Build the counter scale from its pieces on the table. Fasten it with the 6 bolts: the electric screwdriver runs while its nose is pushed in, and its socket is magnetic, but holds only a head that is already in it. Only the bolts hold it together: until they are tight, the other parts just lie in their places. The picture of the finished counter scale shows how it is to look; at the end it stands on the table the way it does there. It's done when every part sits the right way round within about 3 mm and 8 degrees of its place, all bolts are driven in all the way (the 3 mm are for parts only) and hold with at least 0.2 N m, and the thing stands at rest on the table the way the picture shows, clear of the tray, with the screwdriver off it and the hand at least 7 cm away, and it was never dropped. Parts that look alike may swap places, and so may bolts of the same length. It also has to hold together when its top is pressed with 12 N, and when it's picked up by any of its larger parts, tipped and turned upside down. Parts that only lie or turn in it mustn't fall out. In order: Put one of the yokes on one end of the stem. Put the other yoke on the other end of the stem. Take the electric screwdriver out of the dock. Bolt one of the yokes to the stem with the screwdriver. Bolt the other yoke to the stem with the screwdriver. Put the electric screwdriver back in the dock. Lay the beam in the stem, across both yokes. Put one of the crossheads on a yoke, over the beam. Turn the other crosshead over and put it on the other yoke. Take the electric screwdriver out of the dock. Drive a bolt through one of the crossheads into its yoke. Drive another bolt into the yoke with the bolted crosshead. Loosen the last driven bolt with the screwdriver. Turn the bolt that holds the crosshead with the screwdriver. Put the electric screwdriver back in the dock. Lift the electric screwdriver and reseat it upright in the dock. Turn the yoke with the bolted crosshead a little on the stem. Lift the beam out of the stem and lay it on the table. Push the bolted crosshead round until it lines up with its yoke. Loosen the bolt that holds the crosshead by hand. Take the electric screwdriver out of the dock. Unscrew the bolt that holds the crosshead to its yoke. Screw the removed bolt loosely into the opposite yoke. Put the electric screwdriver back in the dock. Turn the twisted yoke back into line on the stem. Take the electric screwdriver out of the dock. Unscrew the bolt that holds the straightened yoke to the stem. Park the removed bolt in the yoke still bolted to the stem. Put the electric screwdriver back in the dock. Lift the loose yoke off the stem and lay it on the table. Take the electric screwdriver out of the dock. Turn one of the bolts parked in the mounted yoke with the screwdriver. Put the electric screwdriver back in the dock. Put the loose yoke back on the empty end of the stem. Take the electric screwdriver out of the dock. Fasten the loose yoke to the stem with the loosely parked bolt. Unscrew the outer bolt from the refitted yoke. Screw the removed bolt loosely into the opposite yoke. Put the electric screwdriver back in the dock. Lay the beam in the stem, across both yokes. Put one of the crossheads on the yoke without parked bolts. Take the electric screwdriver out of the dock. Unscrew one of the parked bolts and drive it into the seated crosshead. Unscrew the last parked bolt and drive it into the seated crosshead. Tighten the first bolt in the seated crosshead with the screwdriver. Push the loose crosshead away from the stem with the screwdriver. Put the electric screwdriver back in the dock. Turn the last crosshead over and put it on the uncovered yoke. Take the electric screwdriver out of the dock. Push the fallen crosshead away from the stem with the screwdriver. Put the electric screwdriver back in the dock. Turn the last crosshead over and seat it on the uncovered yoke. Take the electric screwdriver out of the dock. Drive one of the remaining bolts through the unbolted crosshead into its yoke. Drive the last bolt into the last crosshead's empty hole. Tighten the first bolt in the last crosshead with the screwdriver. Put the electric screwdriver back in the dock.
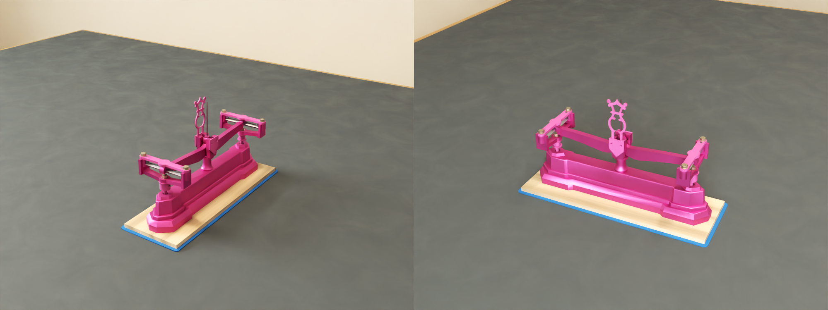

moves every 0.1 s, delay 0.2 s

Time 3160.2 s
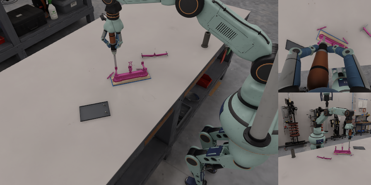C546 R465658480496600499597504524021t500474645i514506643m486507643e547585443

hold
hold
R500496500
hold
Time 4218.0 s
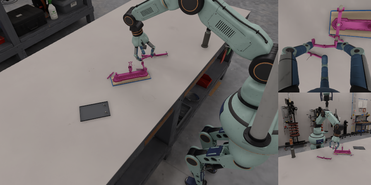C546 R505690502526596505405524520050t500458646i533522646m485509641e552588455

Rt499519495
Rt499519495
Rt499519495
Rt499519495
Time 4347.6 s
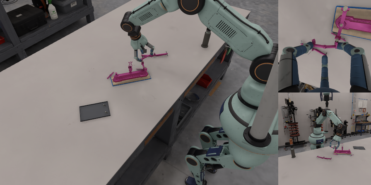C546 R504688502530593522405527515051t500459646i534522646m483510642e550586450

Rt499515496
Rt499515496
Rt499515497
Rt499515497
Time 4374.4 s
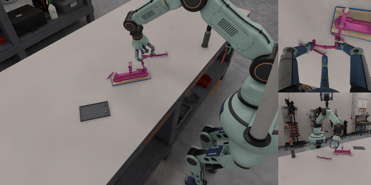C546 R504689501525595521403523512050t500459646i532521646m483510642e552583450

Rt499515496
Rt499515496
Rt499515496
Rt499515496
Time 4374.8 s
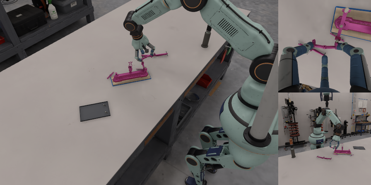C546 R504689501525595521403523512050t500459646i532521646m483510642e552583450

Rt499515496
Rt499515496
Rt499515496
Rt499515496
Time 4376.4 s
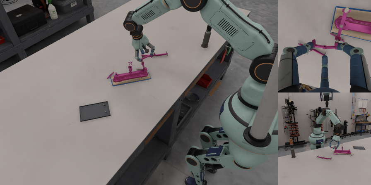C546 R504689501525595521403523512050t500459646i532521646m483510642e552583450

Rt499515496
Rt499515496
Rt499515496
Rt499515496
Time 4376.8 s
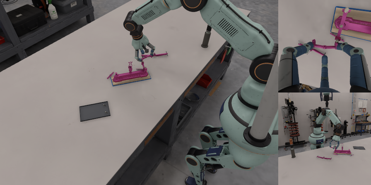C546 R504689501525595521403523512050t500459646i532521646m483510642e552583450

Rt499515496
Rt499515496
Rt499515496
Rt499515496
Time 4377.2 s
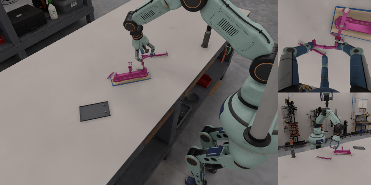C546 R504689501525595521403523512050t500459646i532521646m483510642e552583450

Rt499515496
Rt499515496
Rt499515496
Rt499515496
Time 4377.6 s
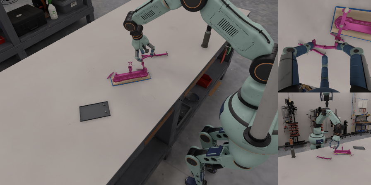C546 R504689501525595521403523512050t500459646i532521646m483510642e552583450

Rt499515496
Rt499515496
Rt499515496
Rt499515496
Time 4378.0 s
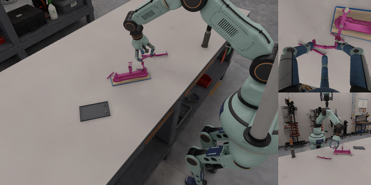C546 R504689501525595521403523512050t500459646i532521646m483510642e552583450

Rt499515496
Rt499515497
Rt499515497
Rt499515497
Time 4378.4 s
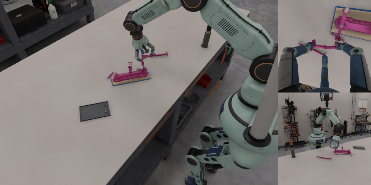C546 R504689501525595521403523512050t500460646i532521646m483510642e552583450

Rt499515496
Rt499515496
Rt499515496
Rt499515496
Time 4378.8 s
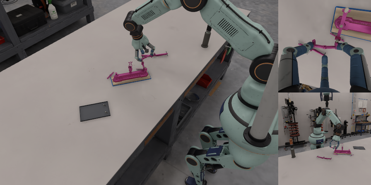C546 R504689501525594521403523512050t500459647i532521646m483510642e552583450

R501501499499500501500t499515496
R501501499499500502500t499515496
R501501499499500502500t499515497
R501501499499500502500t499514497
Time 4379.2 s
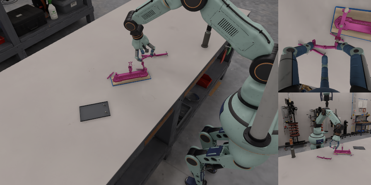C546 R505689501524595520403522512049t500460646i532521646m483510642e552583450

R501501498499499502500
R501501498499499502500t499514496
R501501498499500501500t499514496
Rt499514496
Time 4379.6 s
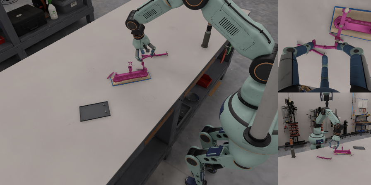C546 R505689501520596519402519511049t500460646i532521646m483510642e553581450

Rt499514497
Rt499514497
Rt499514497
Rt499514497
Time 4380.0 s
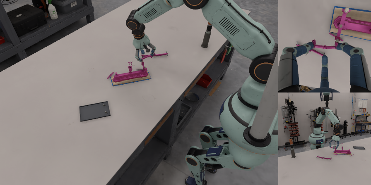C546 R505689501520596519402518511049t500460646i532521646m483510642e553581450

Rt499514497
Rt499514497
Rt499514497
Rt499514497
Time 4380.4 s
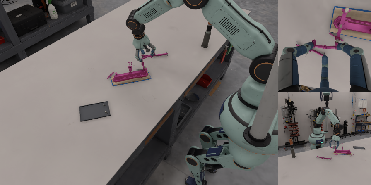C546 R505689501520596519402518511049t500460646i532521646m483510642e553581450

Rt499514497
Rt499514497
Rt499514497
Rt499514497
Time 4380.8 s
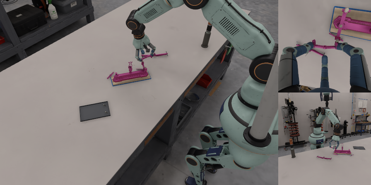C546 R505689501520596519402518511049t500460646i532521646m483510642e553581450

Rt499514497
Rt499514497
R501500498499500501500t499514497
R501500499499500503500t499514497
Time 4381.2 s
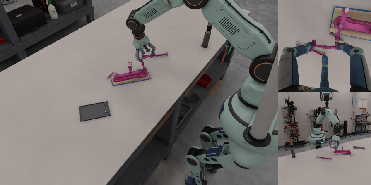C546 R505689501520596519402518511049t500460646i532521646m483510642e553581450

R501500499499500503500t499515496
R501500498498499502500t499515496
Rt499514497
R500500498499500501500t499514497
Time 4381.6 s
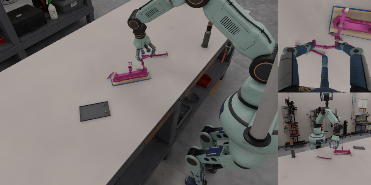C546 R505689501517597518402515511049t500460646i532521646m483510642e555579451

Rt499514497
Rt499514497i493481495
Rt499514497
Rt499514497
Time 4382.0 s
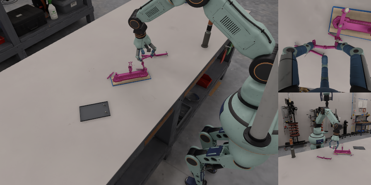C546 R505689501516597517402514511049t500460646i532521646m483510642e555579451

Rt499514497
Rt499514497
Rt499514497
Rt499514497
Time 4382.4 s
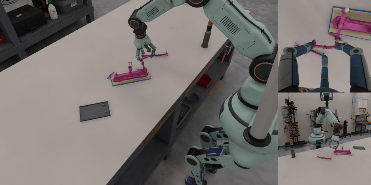C546 R505689501516597517402514511049t500460646i532521646m483510642e555579451

Rt499514497
Rt499514497
Rt499514497
Rt499514497
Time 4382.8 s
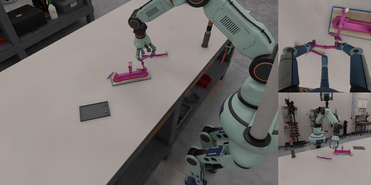C546 R505689501516597517402514511049t500460646i532521646m483510642e555579451

Rt499514497
Rt499514497
R501500499499500501500t499514497
R501501499499500503500t499514497
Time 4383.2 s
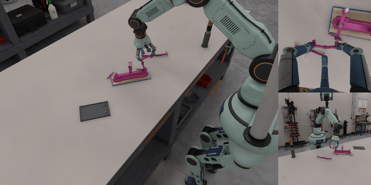C546 R505689501516597517402514511049t500460646i531521646m483510642e555579451

R501501499499499503500t499514497
R501501499499499502500t499514497
R501501499499500502500t499514497
Rt499514497
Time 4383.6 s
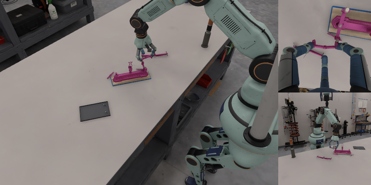C546 R505690501512598516401511510049t500460646i532521646m483510642e556578451

Rt499514497
Rt499514497
Rt499514497
Rt499514497
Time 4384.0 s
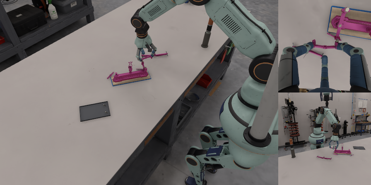C546 R505690501511598516401509511050t500460646i532521646m483510642e557578451

Rt499514497
Rt499514497
Rt499514497
Rt499514497
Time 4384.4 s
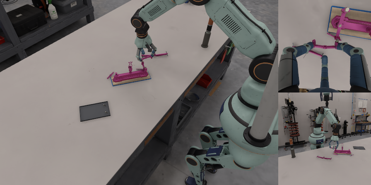C546 R505690501511598515401509511050t500460646i532521646m483510642e557578451

Rt499514497
Rt499514496
Rt499514497
Rt499514497
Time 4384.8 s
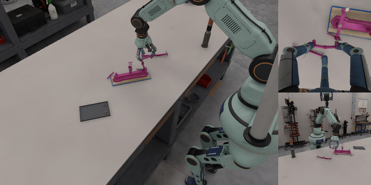C546 R505690501511598515401509511050t500460646i532521646m483510642e557578451

Rt499514497
R501500499499500500500t499514497
R501501499499500501500t499514497
R501501498499499502500t499515496
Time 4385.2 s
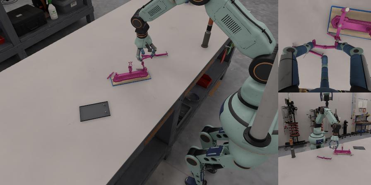C546 R505690501511598515401509511049t500460646i532521646m483510642e557578452

R502501498499499503500t499514497
R501501498499500502500t499514497
R501501498499500501500t499514497
R501500498499500501500t499514496
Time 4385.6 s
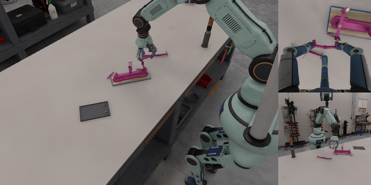C546 R505690501507599514401506511049t500460646i532521646m483510642e558576452

Rt499514496
R501500498t499514496
Rt499514497
Rt499514497
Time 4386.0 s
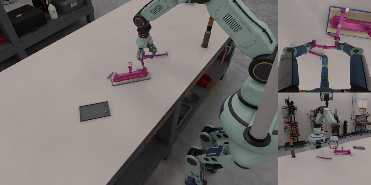C546 R505690501506599514401505511049t500460646i532521646m483510642e558576452

Rt499514497
Rt499514497
Rt499514497
Rt499514497
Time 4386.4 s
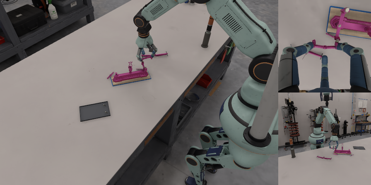C546 R505690501506599513401505511049t500460646i532521646m483510642e558576452

Rt499514496
Rt499514496
Rt499514497
Rt499514497
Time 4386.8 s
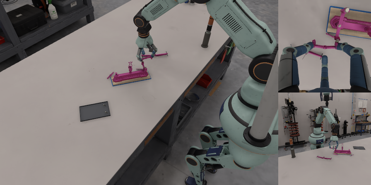C546 R505690501506599513401505511049t500460646i532521646m483510642e558576452

Rt499514497
Rt499514497
R501501498499499501500t499514497
R501501498499499502500t499514497
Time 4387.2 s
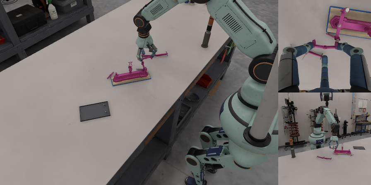C546 R505690501506599513401505511049t500460646i532521646m483510642e558576452

R501501498499500502500t499514497
R501501499499500502500t499514497
R501501499499499502500t499514497
R501501499499499501500t499514497
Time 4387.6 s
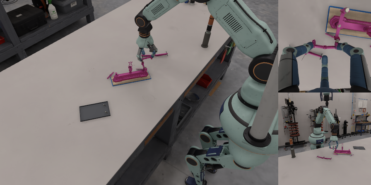C546 R505690501503599512401502511049t500460646i532521646m483510642e559575452

Rt499514497
Rt499514497
R501500498t499514497
Rt499515497
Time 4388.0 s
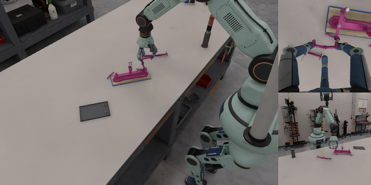C546 R505691501501599512401500511050t500459646i532521646m483510642e560575453

Rt499514497
Rt499514497
Rt499514496
Rt499514496
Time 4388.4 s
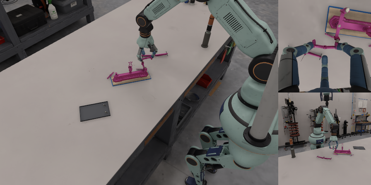C546 R505691501501599512401500511049t500460647i531521646m483510642e560575453

Rt499514496
Rt499514497
Rt499514497
Rt499514497
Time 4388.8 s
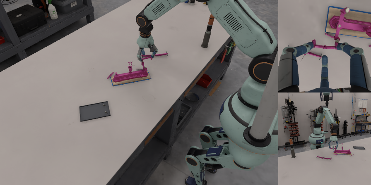C546 R505691501501599512401500511049t500460646i531521646m483510642e560575453

Rt499514497
Rt499514497
Rt499514497
Rt499514497
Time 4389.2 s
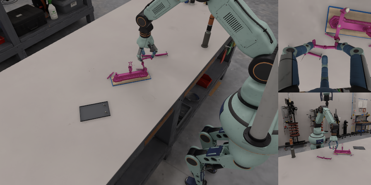C546 R505691501501599512401500511049t500459646i531521646m483510642e560575453

Rt499514497
Rt499515497
Rt499515497
Rt499514497
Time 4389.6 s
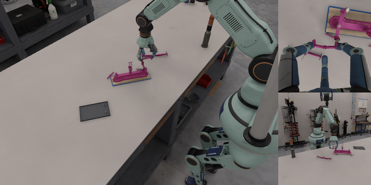C546 R505691501501599512401500511049t500459646i531521646m483510642e560575453

Rt499514496
Rt499514496
Rt499514496
Rt499514497
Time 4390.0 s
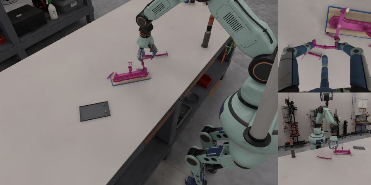C546 R505691501501599512401500511049t500459646i532521646m483510642e560575453

Rt499514497
Rt499514497
Rt499514497
Rt499514497
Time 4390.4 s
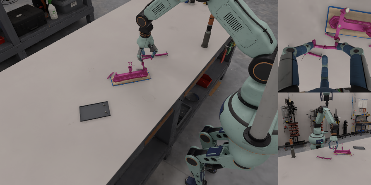C546 R505691501501599512401500511049t500459646i532521646m483510642e560575453

Rt499514497
Rt499515497
Rt499515497
Rt499515497
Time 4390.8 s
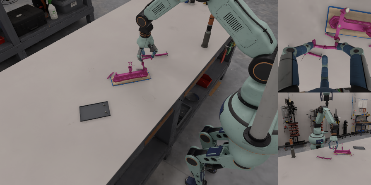C546 R505691501501599512401500511050t500459646i532521646m483510642e560575453

Rt499514496
Rt499514496
Rt499515496
Rt499514497
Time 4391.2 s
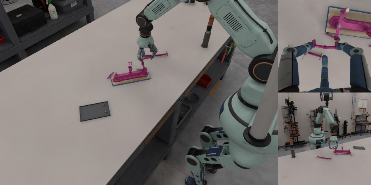C546 R505691501501599512401500511049t500459646i532521646m483510642e560575453

Rt499514497
Rt499514497
Rt499514497
Rt499515497
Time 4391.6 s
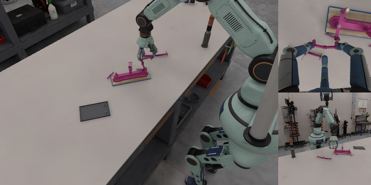C546 R505691501501599512401500511049t500459646i532521646m483510642e560575453

Rt499515497
Rt499515496
Rt499515496
Rt499514496
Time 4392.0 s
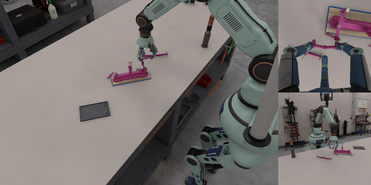C546 R505691501501599512401500511049t500460647i532521646m483510642e560575453

Rt499514496
Rt499514497
Rt499514497
Rt499514497
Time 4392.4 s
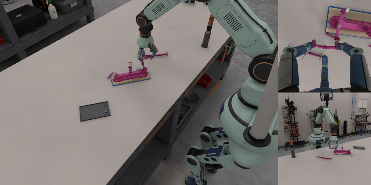C546 R505691501501599512401500511049t500459646i532521646m483510642e560575453

Rt499515497
Rt499515497
Rt499515497
Rt499515496
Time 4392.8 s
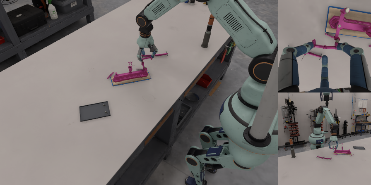C546 R505691501501599512401500511049t500459647i532521646m483510642e560575453

Rt499515496
Rt499515496
Rt499514496
Rt499514496
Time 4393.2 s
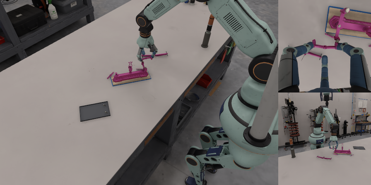C546 R505691501501599512401500511049t500460647i532521646m483510642e560575453

Rt499514497
Rt499514497
Rt499515497
Rt499515497
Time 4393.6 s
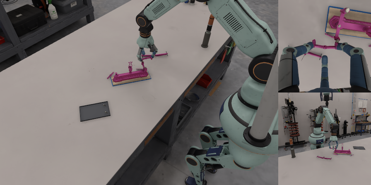C546 R505691501501599512401500511050t500459646i532521646m483510642e560575453

Rt499515497
Rt499515496
Rt499515496
Rt499515496
